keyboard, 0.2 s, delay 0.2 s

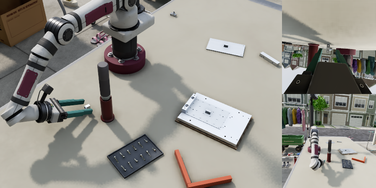R -187 793 769, 74 40 54, -59 0 81, 46. Camera 821, 1 69 72, 100 -1 0

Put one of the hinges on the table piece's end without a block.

> f2
